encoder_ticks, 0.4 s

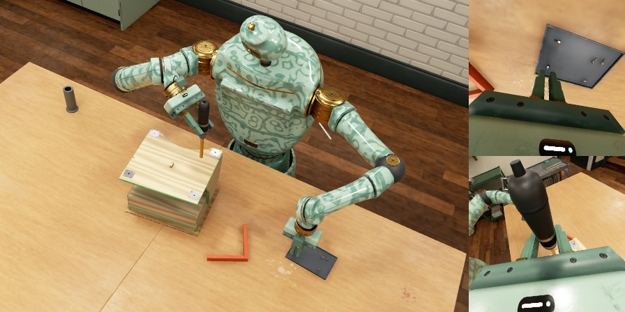R joints 106 34 -49 105 -102 79 -21, 533 -18 399, 26 85 -46, 96 -29 0, 31. L joints 109 63 -102 104 -122 90 -166, 547 344 35, 10 0 -99, 2 100 0, 10. Torso joints 173. Camera 1436 442 1442, -61 -24 -75, -45 89 8
3256,2438,1496,3243,887,2949,1807,31,3294,2767,887,3229,665,3074,155,10,173

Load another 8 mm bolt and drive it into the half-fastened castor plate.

3260,2418,1497,3244,891,2944,1813,22,3293,2767,887,3229,665,3073,155,10,174
